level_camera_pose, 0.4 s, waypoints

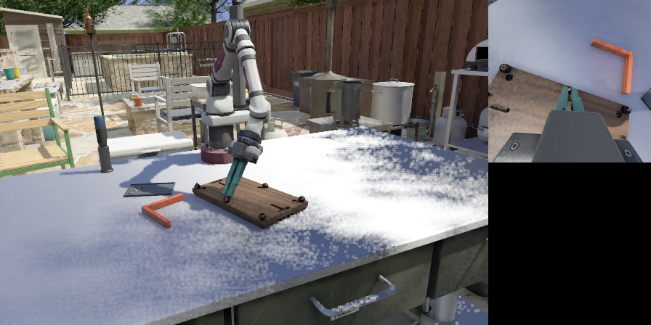R -55 390 935, -39 82 -41, -81 -10 58, 6. Camera 444, -1 31 95, 100 3 0
R486597484461582459419490558006

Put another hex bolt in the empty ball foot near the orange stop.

R486598484461582459419490558000
